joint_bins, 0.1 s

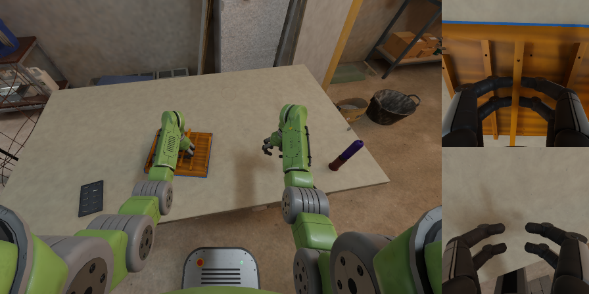R joints 7 1 53 46 138 122 -122, 555 -252 856, 2 0 -100, -28 -96 0, 30, tips 18 -23 131, 18 23 131, -18 22 130, -18 -23 131. L joints -1 24 11 58 142 115 49, 585 185 789, 0 0 -100, 8 100 0, 7, tips 18 13 129, 18 -10 128, -18 -11 129, -18 11 129. Torso joints 742. Base. Head 0 56. Camera 106 0 1577, 56 0 -83, 0 -100 0

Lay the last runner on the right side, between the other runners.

128 128 128 128 128 128 128 60 128 128 128 128 128 128 128 128 128 128 128 128 129 128 128 128 128 127 128 0 128 128 128 128 128 128 128 128 128 128 128 128 128 128 128 128 128 128
